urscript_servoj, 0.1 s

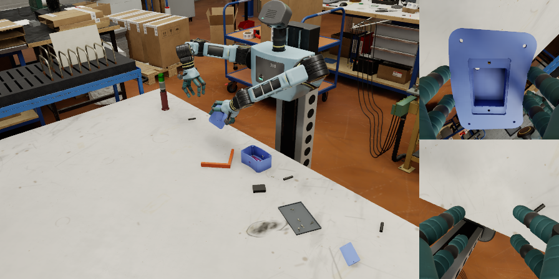R joints 100 61 -83 108 -69 93 -58, 436 -206 189, -4 27 -96, 30 -92 -27, 50, tips 19 -33 131, 19 33 131, -19 33 131, -19 -33 131. L joints 128 37 -138 110 -5 30 -43, 449 8 148, 1 -78 -63, 62 -48 62, 77, tips 19 46 131, 19 -47 131, -19 -47 131, -19 46 131. Torso joints 569. Base. Camera 1397 1230 929, -50 -70 -51, -79 61 -6
servoj([1.7456, 1.0732, -1.4517, 1.8822, -1.1967, 1.6271, -1.0164]) # right
rq_move(141) # right
set_thumb([0.019, -0.033, 0.131]) # right
set_index([0.019, 0.033, 0.131]) # right
set_middle([-0.019, 0.033, 0.131]) # right
set_ring([-0.019, -0.033, 0.131]) # right
servoj([2.2370, 0.6479, -2.4014, 1.9244, -0.0917, 0.5259, -0.7530]) # left
rq_move(78) # left
set_thumb([0.019, 0.046, 0.131]) # left
set_index([0.019, -0.047, 0.131]) # left
set_middle([-0.019, -0.047, 0.131]) # left
set_ring([-0.019, 0.046, 0.131]) # left
set_torso([0.569])
set_base([0.000, 0.000, 0.0000])

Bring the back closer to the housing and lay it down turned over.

servoj([1.8239, 1.0211, -1.5084, 1.9176, -1.3458, 1.7844, -0.9888]) # right
rq_move(140) # right
set_index([0.019, 0.034, 0.131]) # right
servoj([2.3808, 0.4217, -2.4908, 1.8935, -0.1763, 0.5454, -0.3015]) # left
rq_move(111) # left
set_thumb([0.019, 0.041, 0.131]) # left
set_index([0.019, -0.039, 0.131]) # left
set_middle([-0.019, -0.040, 0.131]) # left
set_ring([-0.019, 0.039, 0.131]) # left
set_base([0.000, 0.000, -0.0001])
